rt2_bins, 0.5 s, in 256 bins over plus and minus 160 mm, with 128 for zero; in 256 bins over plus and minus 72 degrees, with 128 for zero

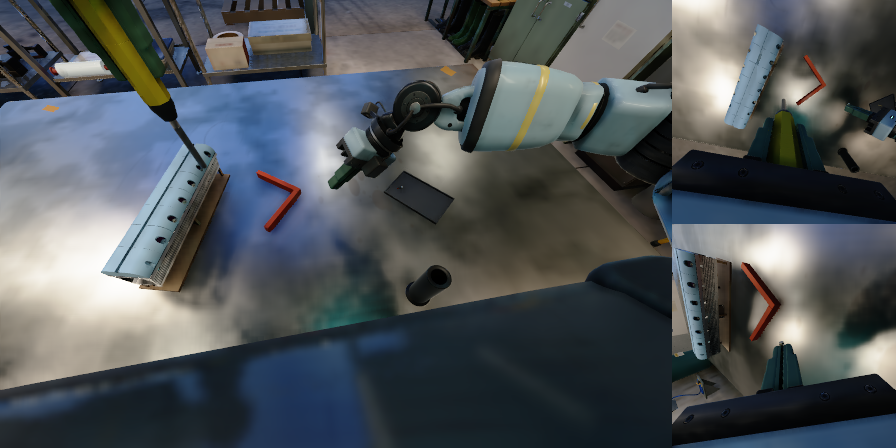R 530 -66 844, 2 64 -77, 28 -74 -61, 2. L 536 169 1085, -1 -1 -100, 0 -100 1, 30. Base. Camera 207 -12 1212, 51 -9 -86, -17 -99 0

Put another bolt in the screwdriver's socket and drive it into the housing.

0 127 204 151 154 66 165 255 134 101 127 128 128 128 254 128 128 128
